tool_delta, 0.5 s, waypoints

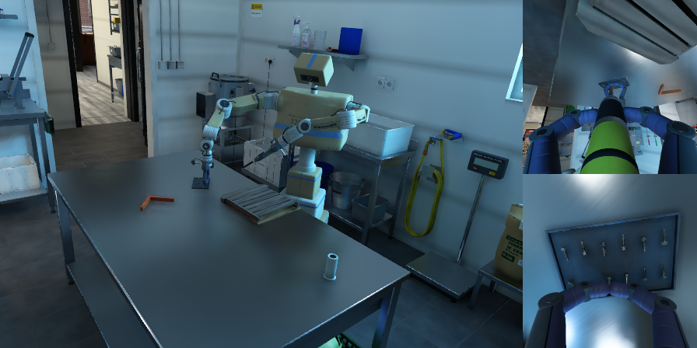R -254 889 2030, 0 100 -1, 10 1 100, 0, tips 0 -8 129, 0 6 130. L 41 681 1956, -70 67 23, -31 1 -95, 24, tips 0 22 130, 0 -19 130. Base. Camera 894, 3 37 93, 100 -7 0

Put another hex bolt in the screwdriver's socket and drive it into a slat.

R500501484t500502499i500496498 L500500499500500500485t500480488i500529479
